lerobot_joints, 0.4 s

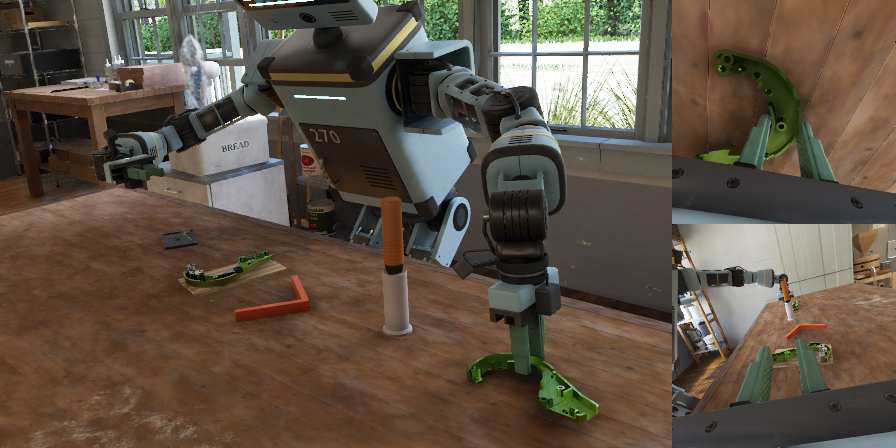R joints 71 61 -47 92 -21 67 -92, 497 -229 944, 0 100 0, 100 0 0, 26. L joints 113 65 -104 41 -81 71 -113, 491 718 781, 1 10 -100, -100 -2 -1, 29. Torso joints 360. Base. Camera 1262 1144 1264, -67 -68 -30, -70 71 -7
{"right_j1.pos": 70.7, "right_j2.pos": 60.8, "right_j3.pos": -47.1, "right_j4.pos": 92.3, "right_j5.pos": -21.2, "right_j6.pos": 66.9, "right_j7.pos": -91.9, "right_grip.pos": 24, "left_j1.pos": 113.3, "left_j2.pos": 65.3, "left_j3.pos": -104.0, "left_j4.pos": 40.9, "left_j5.pos": -80.6, "left_j6.pos": 71.2, "left_j7.pos": -113.3, "left_grip.pos": 27, "t1.pos": 359.8, "forward.pos": 0.0, "left.pos": 0.0, "turn_left.pos": 0.0}

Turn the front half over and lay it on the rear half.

{"right_j1.pos": 70.7, "right_j2.pos": 60.9, "right_j3.pos": -47.1, "right_j4.pos": 92.3, "right_j5.pos": -21.3, "right_j6.pos": 67.0, "right_j7.pos": -91.9, "right_grip.pos": 23, "left_j1.pos": 116.3, "left_j2.pos": 66.9, "left_j3.pos": -103.9, "left_j4.pos": 43.5, "left_j5.pos": -82.5, "left_j6.pos": 73.7, "left_j7.pos": -112.1, "left_grip.pos": 1, "t1.pos": 359.9, "forward.pos": 0.0, "left.pos": 0.0, "turn_left.pos": 0.0}
